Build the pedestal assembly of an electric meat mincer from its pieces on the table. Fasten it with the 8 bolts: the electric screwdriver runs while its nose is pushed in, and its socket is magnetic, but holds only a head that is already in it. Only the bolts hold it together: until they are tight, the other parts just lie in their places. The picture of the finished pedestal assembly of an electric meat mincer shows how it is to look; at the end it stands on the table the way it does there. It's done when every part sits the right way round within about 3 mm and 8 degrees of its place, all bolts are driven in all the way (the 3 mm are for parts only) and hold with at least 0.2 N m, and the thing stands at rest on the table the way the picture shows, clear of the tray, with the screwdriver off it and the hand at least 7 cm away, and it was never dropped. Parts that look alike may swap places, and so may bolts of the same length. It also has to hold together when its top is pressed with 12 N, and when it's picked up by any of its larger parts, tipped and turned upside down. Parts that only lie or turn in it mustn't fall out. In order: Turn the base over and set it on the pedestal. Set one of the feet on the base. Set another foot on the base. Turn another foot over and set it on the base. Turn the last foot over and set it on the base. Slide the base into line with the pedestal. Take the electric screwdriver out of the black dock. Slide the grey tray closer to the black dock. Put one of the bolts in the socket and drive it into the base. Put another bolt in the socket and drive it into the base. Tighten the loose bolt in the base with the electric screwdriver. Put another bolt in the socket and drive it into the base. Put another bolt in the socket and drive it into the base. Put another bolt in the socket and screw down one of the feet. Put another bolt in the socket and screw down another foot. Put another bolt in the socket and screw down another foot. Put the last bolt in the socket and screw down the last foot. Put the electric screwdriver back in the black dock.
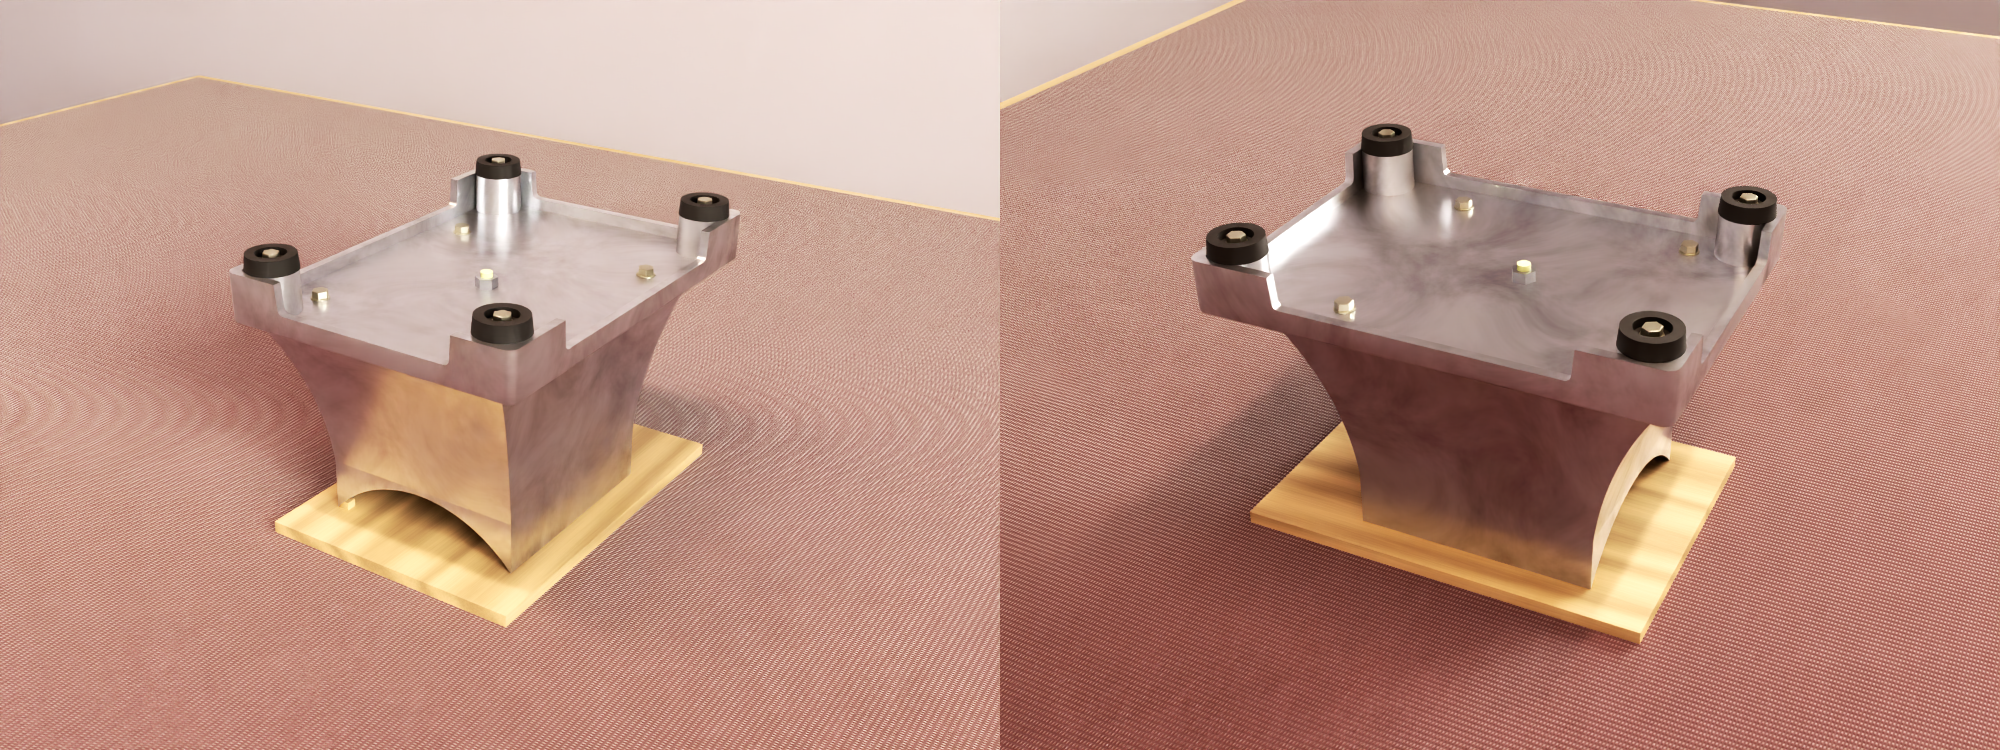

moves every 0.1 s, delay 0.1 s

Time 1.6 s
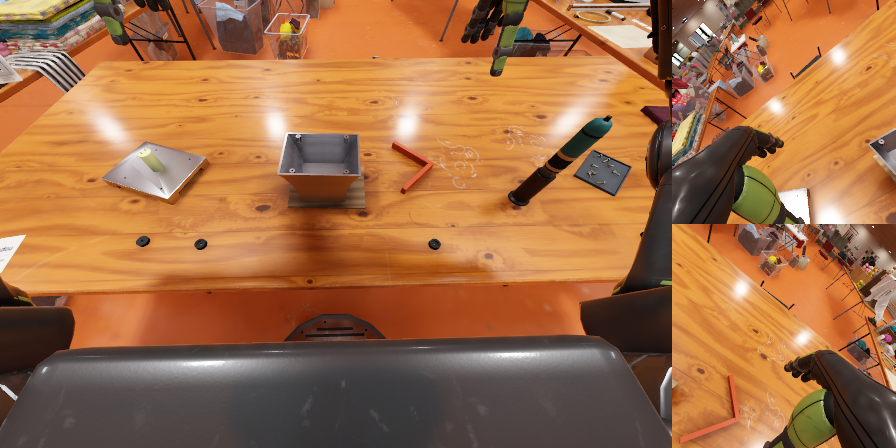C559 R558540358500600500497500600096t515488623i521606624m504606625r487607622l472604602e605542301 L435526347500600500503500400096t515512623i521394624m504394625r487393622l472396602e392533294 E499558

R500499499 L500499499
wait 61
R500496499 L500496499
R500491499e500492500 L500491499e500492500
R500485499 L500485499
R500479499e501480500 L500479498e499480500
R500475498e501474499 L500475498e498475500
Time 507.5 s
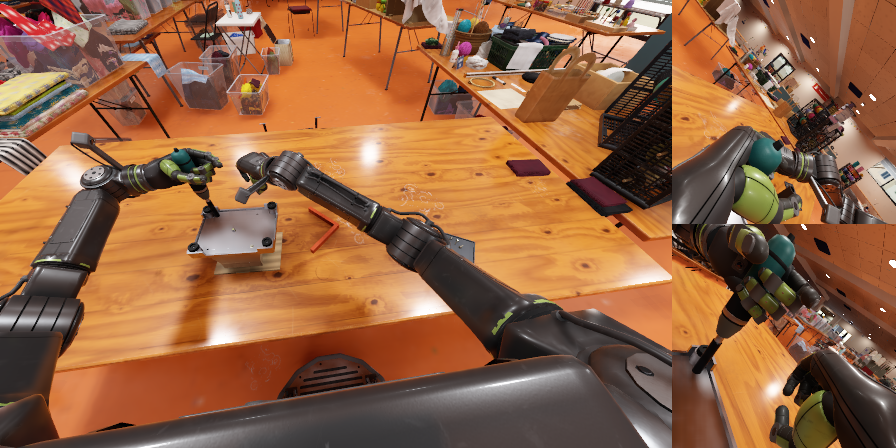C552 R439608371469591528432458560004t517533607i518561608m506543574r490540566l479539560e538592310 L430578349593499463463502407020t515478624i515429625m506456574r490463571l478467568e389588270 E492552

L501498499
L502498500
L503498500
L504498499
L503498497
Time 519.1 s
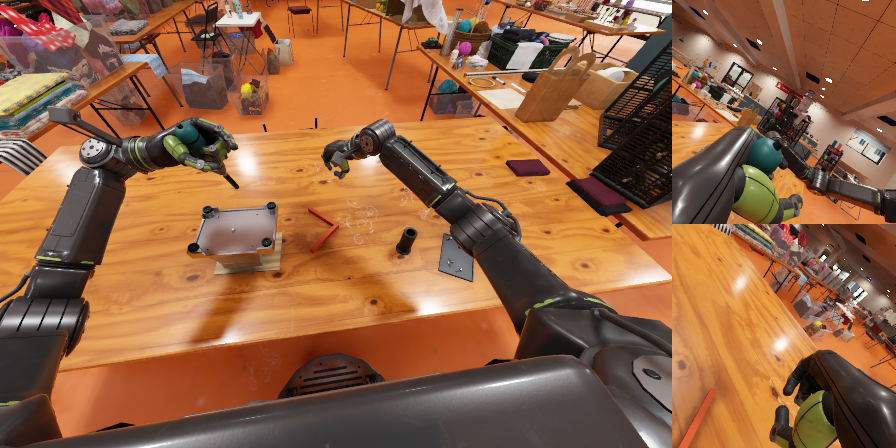C552 R499614391489599511434484573004t517533607i518561608m506543574r490540566l479539560e569586314 L451559334585516450448535422020t515478624i515429625m507456575r490463571l478467568e389589271 E492552

R547511494496494498500 L538505473517507502500e508510501
R547510491497494499500 L538508471517507502500
R546511486497492499500 L538512471516506503500
R546511483498491499500 L538513472516506503500t500500501
R546510481498491499500 L537515474515506503500m499500498
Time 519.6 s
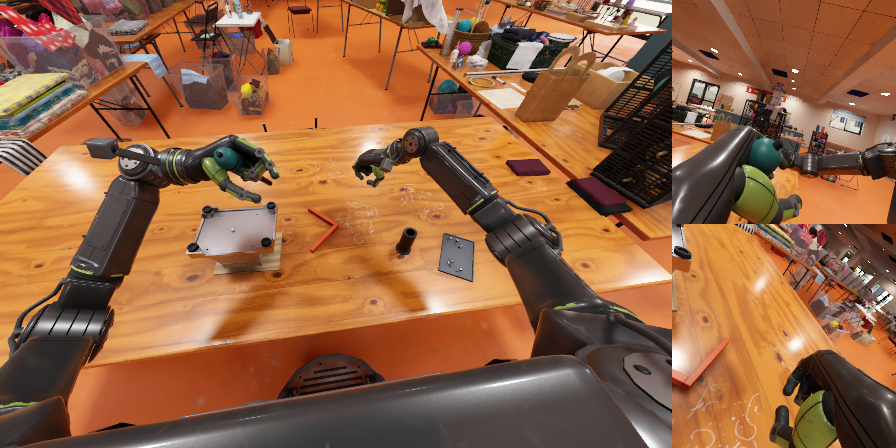C552 R524620387491599504425490565004t517533607i518561608m506543574r490540566l479539560e584587308 L471564320578534448438554443020t515478624i515429625m507456575r490463571l478467568e394596270 E492552

R545508480498491499500 L536516475514506503500l500492484
R543510479499490499500 L535519476514505503500
R541512476499489499500e526498481 L535521476514505503500
R539512475499489499500 L533523476513505504500t501499499e511508502
R539511474499489499500 L532524476513505504500t501498499
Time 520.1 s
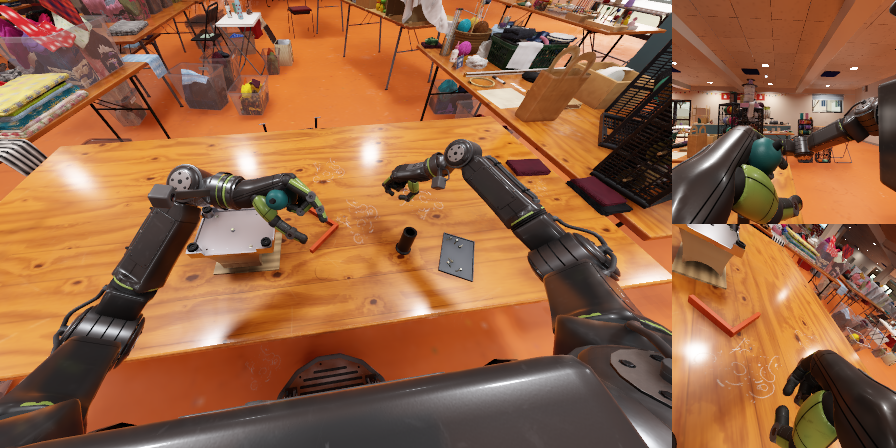C552 R548626375492600501414493550004t517533607i518561608m506543574r490540566l479539560e600587297 L490575307570551451430562465021t515479625i515429625m506456574r490463571l478467568e401603271 E492552

R538510473500488499500 L530525476512505503500
R537512471500488499500 L528527475511505503500m500500498
R535512469500487499500 L528526474511504504500
R534511468501487499500 L529526474512504504500
R534510469501487499500 L525523478511504503500
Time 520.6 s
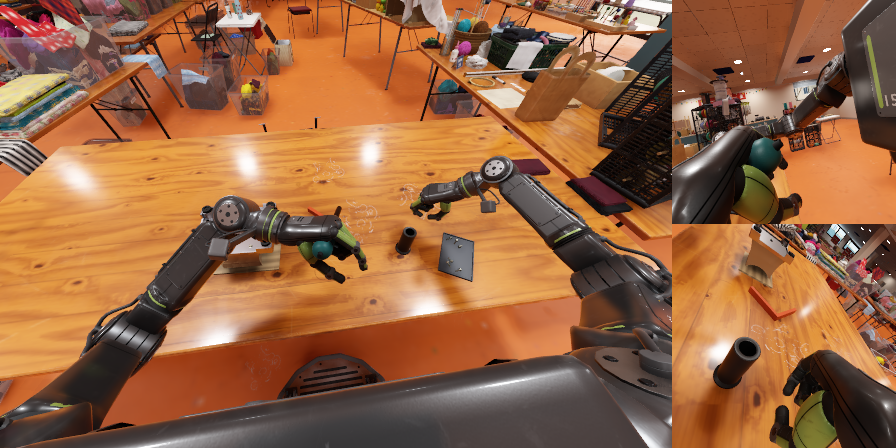C552 R568633360493600500404494529004t517533607i518561608m506543574r490540566l479539560e611585285 L507591294562565456424563484019t515477624i515429625m506456574r490463571l478467568e408609270 E492552

R534509470500487499500 L520521483509503502500
R530509474500489499500 L514516488506502502500t500501500
R524509478500491499500 L509510492504502502500
R517507484500493499500 L504504495503501501500
R511504489500495499500
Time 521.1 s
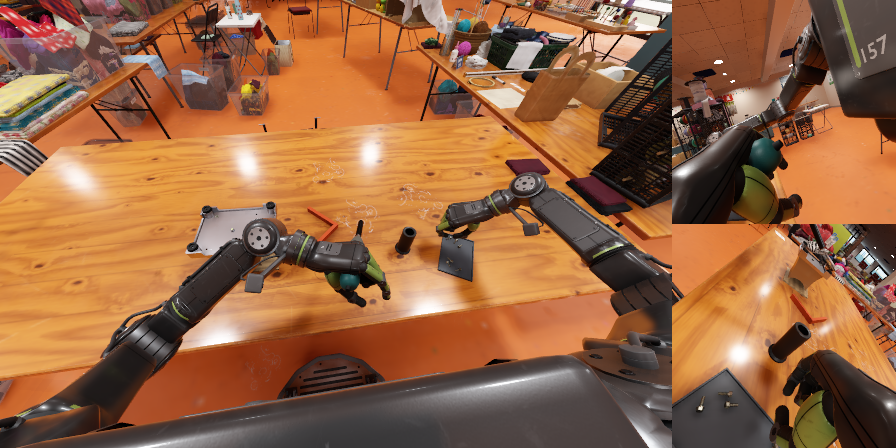C552 R584639347495600500401495509004t517533607i518561608m506543574r490540566l479539560e618582276 L516601288558572461421561496020t515478624i515429625m506456574r490463571l478467568e413613269 E492552

R505501494
hold
hold
hold
R499499499
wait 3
Lm500501498
Lt500499500
hold
Lm500500498
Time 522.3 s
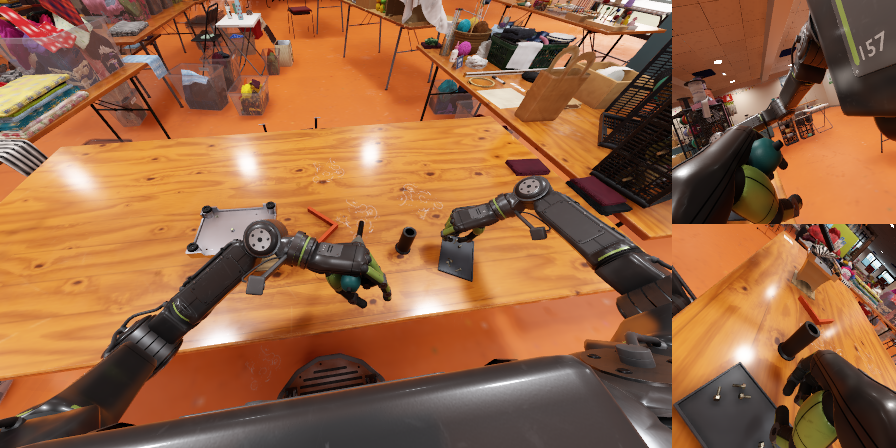C552 R586640345495600500400495506004t517533607i518561608m506543574r490540566l479539560e619581274 L516601287558572461421561496020t515478624i515429625m506457574r490463571l478467568e413613269 E492552

Lr500494490
hold
Lt500500501
hold
hold
Lt500499500r499494489
Lm500499499
hold
Lt500499499
hold
hold
hold
hold
Lm500500498
hold
hold
hold
Lt499501500
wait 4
Lt501500500
hold
Lt501500501
hold
Lr499495489
Lt500499500
R499503496
R498508491
R499513485 Lt500499499
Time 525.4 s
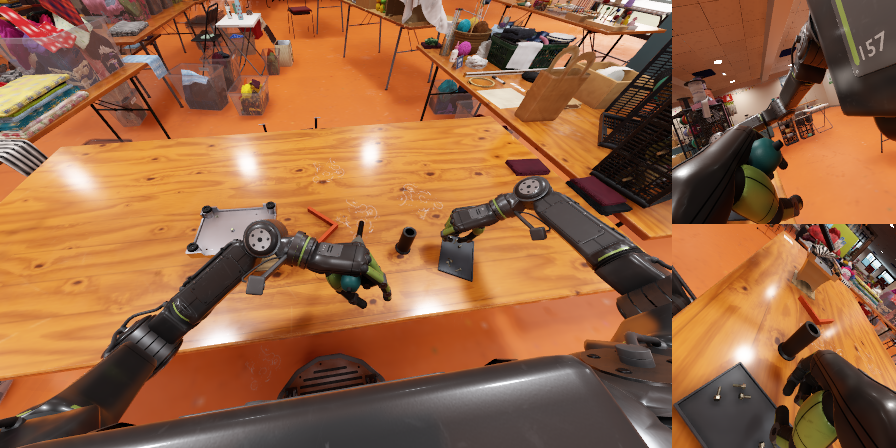C552 R586641345495600500400495506004t517533607i518561608m506543574r490540566l479539560e619582274 L516601287558572461421561496021t515478625i515428625m506456574r490463571l478467568e413613269 E492552

R500517480501500500500 Lm499500498r500494489
R500518482
R500514488
R499512493 Lm500500498
R498510497
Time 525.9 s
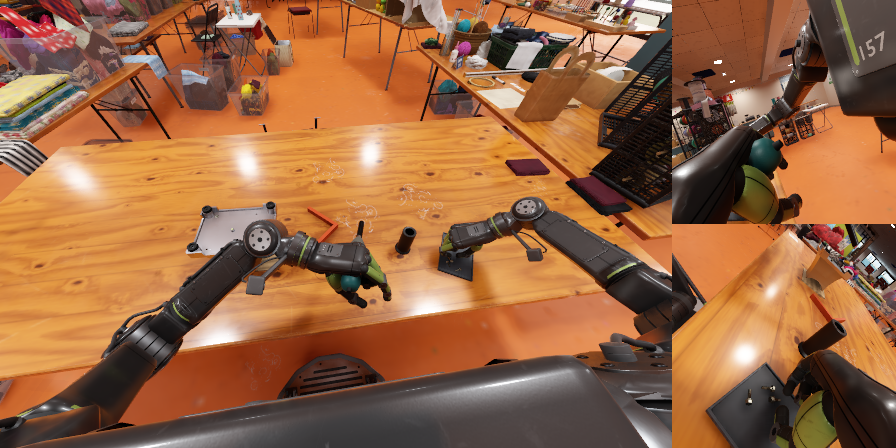C552 R586650337495600501400495506004t517533607i518561608m506543574r490540566l479539560e621582268 L516601288558572461421561496020t515477624i515428625m506456574r491463571l478467568e413613269 E492552

R498506498e499501502
hold
R500499499
Lt499500501
Lm501500498
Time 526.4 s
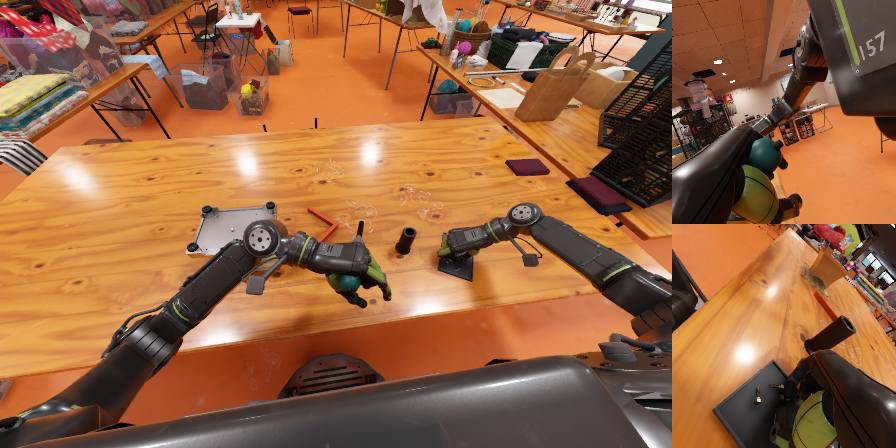C552 R586653336495600501400495506004t517533606i518561608m506543574r490540566l479539560e621583268 L516601288558572461421561496020t515477624i515428625m506456574r491463571l478467568e413613269 E492552

hold
Lt500499500
hold
hold
Rt501500500
hold
Lm499500498r499495489
Rt500499500 Lt500499499
hold
hold
hold
Lm500500499
Lt501501500
hold
Rt500500501
hold
Lt500500501
hold
Rt499499500 Lm501499498
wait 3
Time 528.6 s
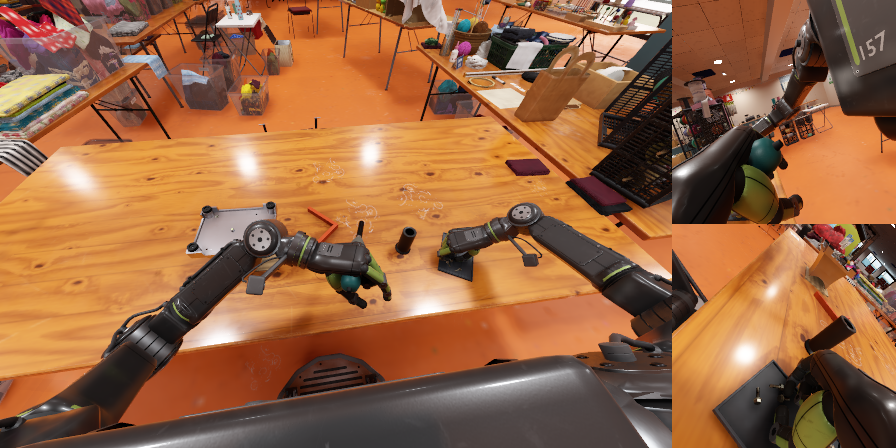C552 R586653336495600501400495506005t517532606i518561608m506543574r490540566l479539560e621583268 L516601288558572461421561496020t515478624i515429625m507456574r490463571l478467568e413613269 E492552

hold
Lt499499499
R499499499 Lm499500498
R499501499t500500501
R499502499 Lr500494489
R499503499
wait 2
R499502499t500501500i500499499
Rt501506498i501494498m500500498r500500498l500500498 Lt500500501
Rt501510495i502490495m500500497r500500497
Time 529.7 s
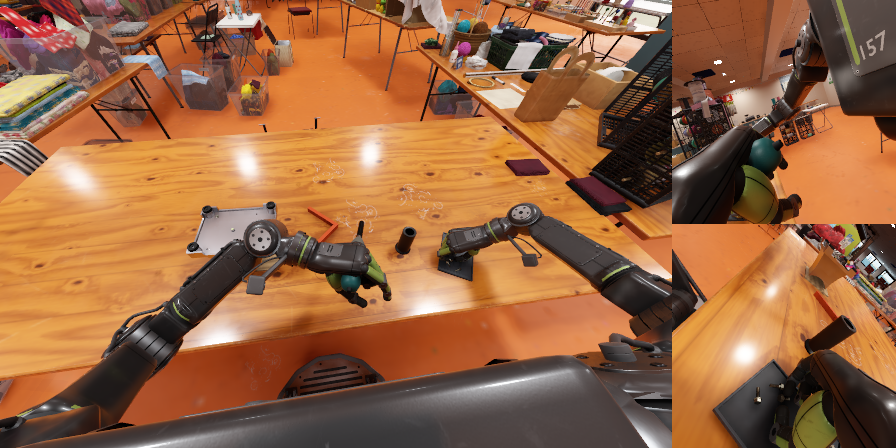C552 R586653337495600501400495506004t517533606i518561608m506543574r490540566l479539560e621583269 L516601288558572461421561496020t515477624i515429625m506456574r491463571l478467568e413613269 E492552

Rt501511495i502490495m500500497r500500497l501500497
R499501499t501508497i501493497m500500497r500500497 Lt501500500
Rt501504499i501496499m500500497r500500497l501500498
R499501499t500501501i500498501m500500497r500500497l500500498 Lt501499500
R499502499t500498502i500501501m500500497r500501498l500500498
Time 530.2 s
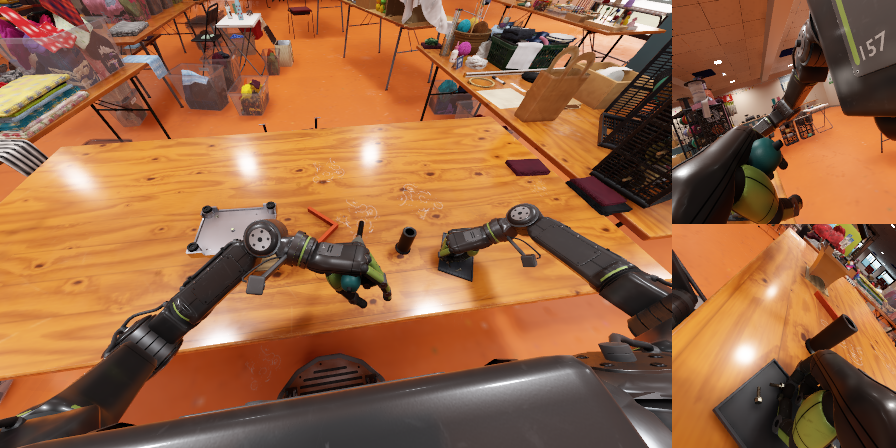C552 R586654337495600501400495506000t518541603i519554605m506543569r490540561l479539556e621583269 L516601288558572461421561496021t515478625i515429625m506456574r491463571l478467568e413613269 E492552

Rm500501499l500501499 Lm501501498r499495489
Rr500501500l500501500
Rt500501501i499499501m500500501r500500501 Lt500500499
Ri500498501m500500501l500500501
Rt500502500
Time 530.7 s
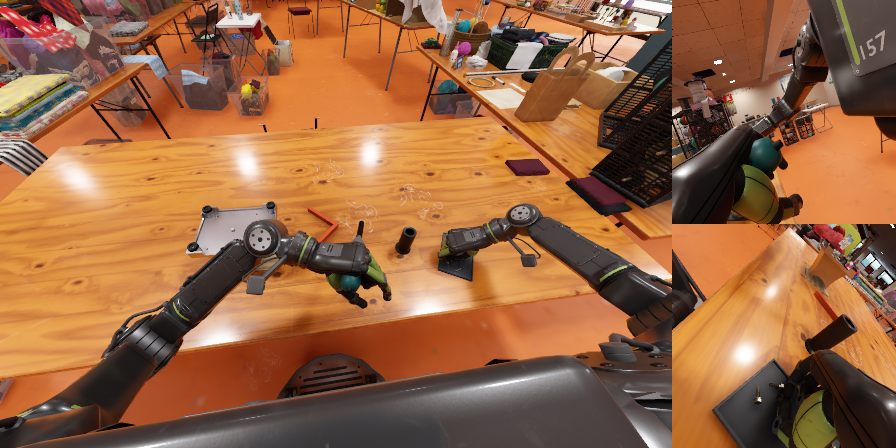C552 R586654337495600501400495506000t518540604i519555605m506544567r490541560l479540554e621583269 L516601288558572461421561496020t515478625i515429625m507457574r490463571l478467568e414613269 E492552

Rt501503500i501497500 Lm499500499
R500503498t501504499r500501499l500500499
Rt501505499i500496499m500500499
Rt500505498i500495498
Rt501506498m500500498r500500499l500500499
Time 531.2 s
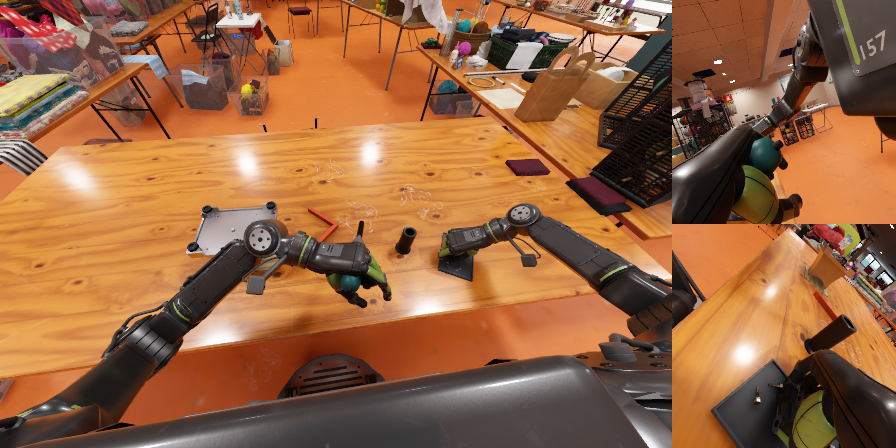C552 R586653337495600501400495506000t518540604i520554606m506544568r490541560l479540555e621583269 L516601288558572461421561496020t515478624i515429625m506457575r490463571l478467568e414613269 E492552

Ri501494498 Lt499500501
Rt501507497i501493497r500500498l500501499e488527493 Lm500499498r499494489
Rm500500499
Rt501504499i501496499 Lt500499500
R500502499t500500501i500499500m500500501r500500501
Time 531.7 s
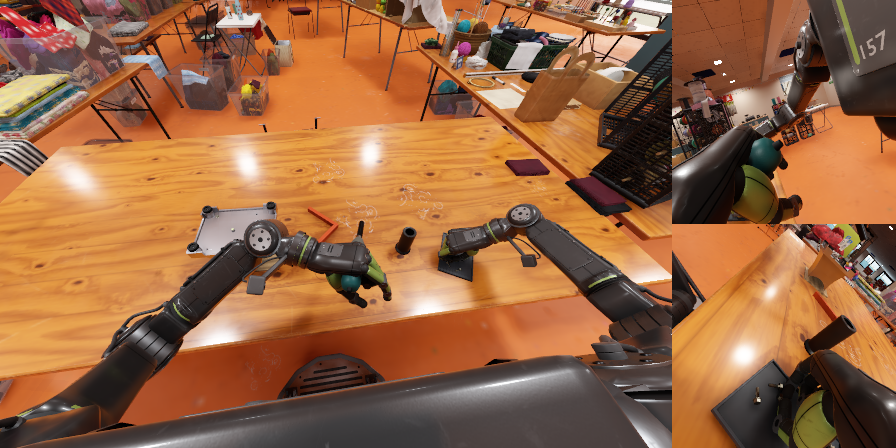C552 R586654337494600501400494506000t518541604i519554606m506544566r490542558l478541553e618590267 L516601288558572461421561496021t515478625i515429625m506456574r490463571l478467568e414613269 E492552

R499501500500499498500m500500502r500500502l501499502 Lr500494489
R499500499t500501500i500498500m500500503r500500503
R499499499
R500498499m500500502l500500501
R500496499t501503499i501497499
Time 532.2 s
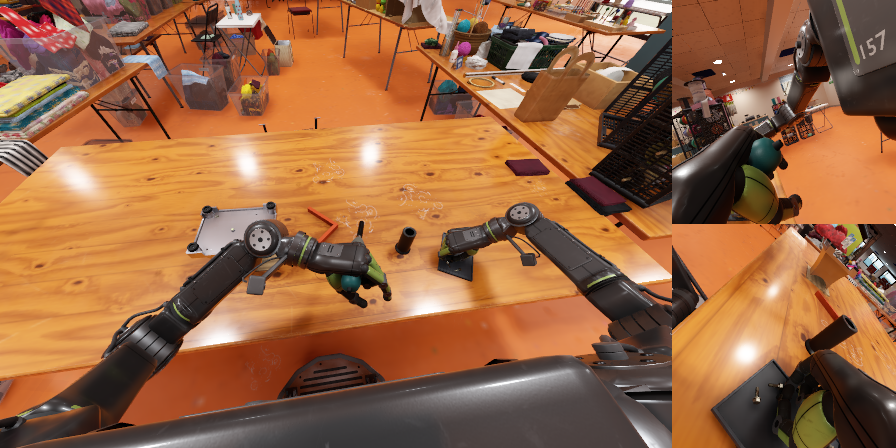C552 R586653337496600501400496505000t518540605i519554607m507544568r490542561l479540555e618590267 L516601288558572461421561496020t515478625i515429625m506456574r491463571l478467568e413613269 E492552

R499493499t501504498i501496498 Lm501500498
R499489499500500500500t501505498i501495497m500500499
R499486499r500500499l500500499
R499483499t501506498i501494497m500500498
R500477498t500506497r500500498
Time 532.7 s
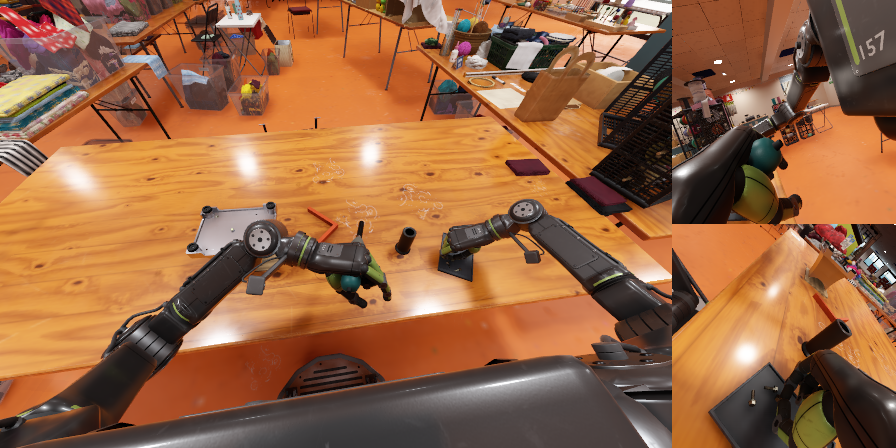C552 R586650337496600500400496505000t518540605i519554607m507544568r490542561l479540555e619588267 L516601288558572461421561496020t515478625i515429625m507456574r491463571l478467568e413613269 E492552

R501469497t500507496i501493496l500500499 Lm500500499l500492484
R497461497499500501500t500508496i501492495m500500499
R491455498497500503500t501509495i501491494m500501498r499501499l500501499 Lt500499499m499500499
R479458500495500506500l500501499
R468464500494499509500t501510494i501490493r500501498l500501499 Lm499500498r499494489
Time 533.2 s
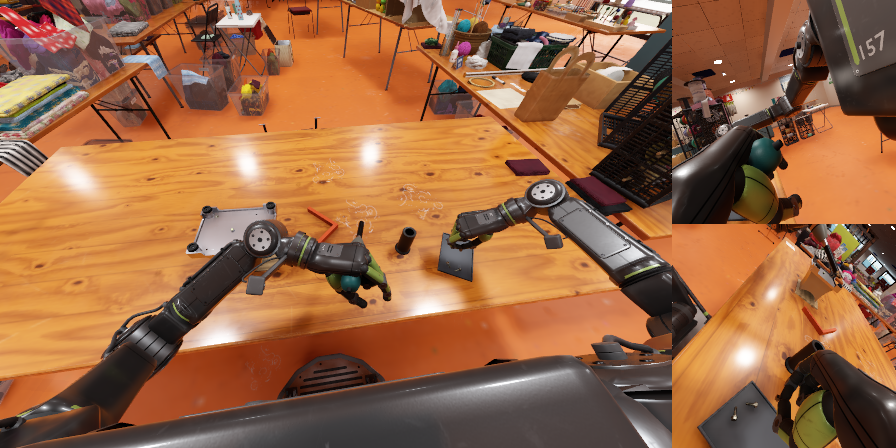C552 R584632336494600499400494505000t518541606i520554607m507544566r490542559l478541554e623580266 L516601288558572461421561496020t515477624i515429625m506456575r491463571l479467568e413613269 E492552

R462469500493499511500i499490493m500500499l501500499 Lt501500500
R462471500492500511500t502511493i499489493m500500498l501500499
R462472499491499510500r500500499l500500499 Lm500500498
R461472497491499510500
R460475498491499509500e487508519
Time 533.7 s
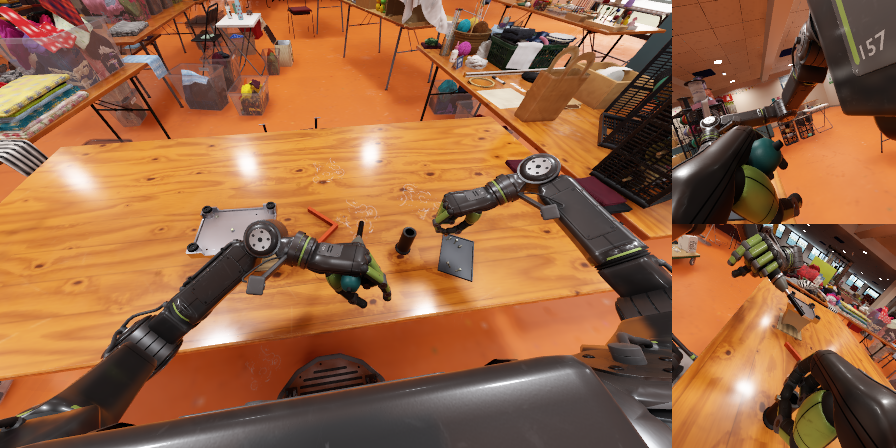C552 R565615336477596485403477506000t517541606i519554608m507545564r490543557l478541552e618584274 L516601288558572461421561496019t516477624i515429625m506456574r490463571l478467568e413613269 E492552

R459478500491498508500l500500499 Lt500501500
R458479503490497507500r500501499
R456479504489496505500 Lt499501501
R455480503489495502500m500500499 Lm501500498
R455481501488494500500
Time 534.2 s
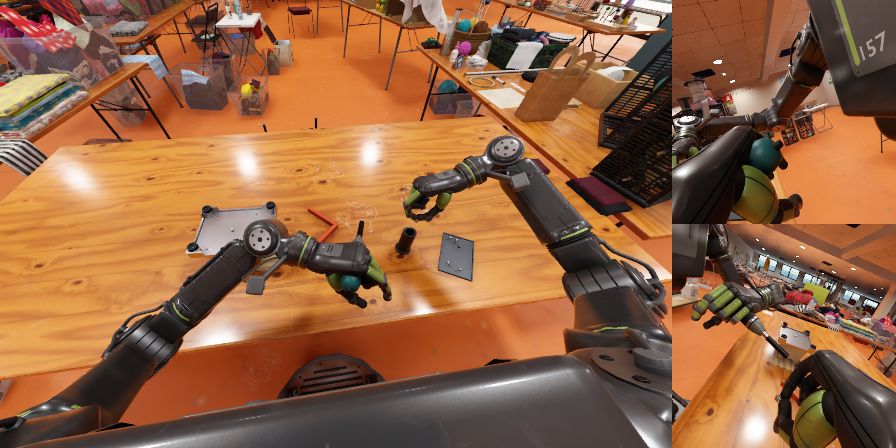C552 R542603336466587466406466507000t517541606i519554608m507545563r490543556l478541551e607589287 L516601287558572461421561496021t515478624i515429625m506456574r490463571l478467568e413613269 E492552

R459488504488495495500 Lt500499500
R464497509489495490500
R470503510490496487500
R476506510491497486500
R483510509493498484500 Lt500499500
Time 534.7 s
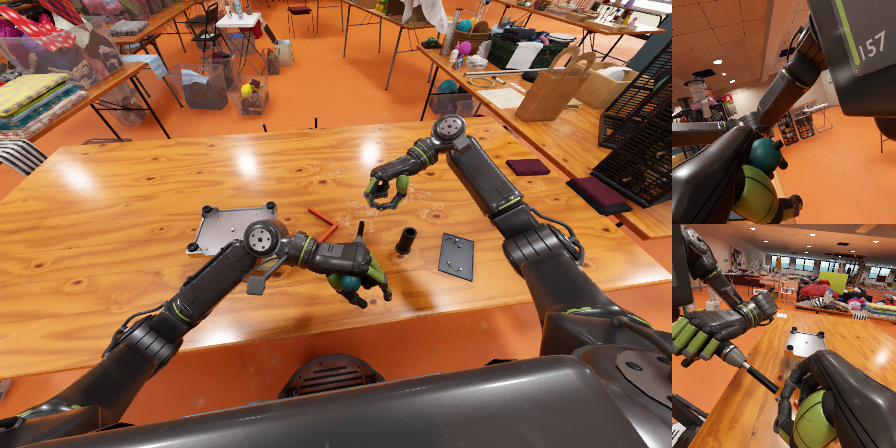C552 R523598339481581444402479504000t517541606i519554608m507545562r490543556l478541551e589587305 L516601287558572461421561496021t515478625i515429625m507456574r490463571l479467568e414613269 E492552

R489515509495499483500 Lm499500498
R493517508496500483500
R496517508496500482500
R497516507496500482500e481484513 Lt500499499
R496515504497500483500
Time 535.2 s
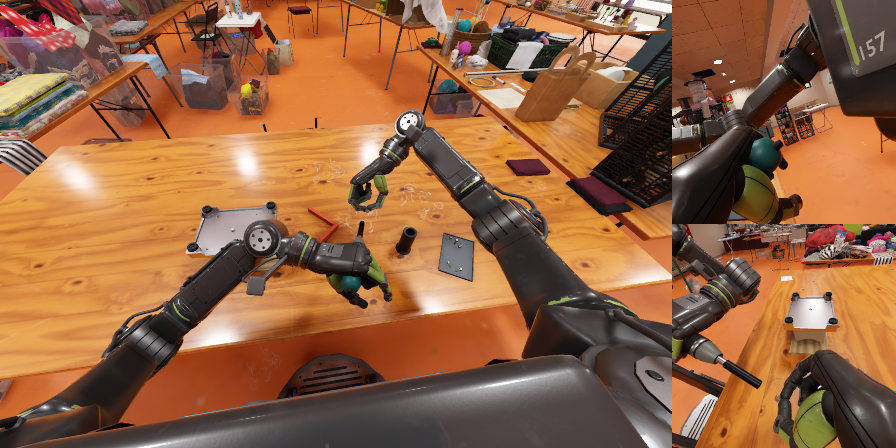C552 R518607344507576435401511503000t517541606i519554608m507545562r490543556l478541551e576582314 L516601287558572461421561496020t515478625i515429625m506456574r490463571l478467568e414613269 E492552

R496509495498501488500e493491506
R495501485499500493500
R496495484500500497500t503511493
R497495487
R499497493 Lm500500498
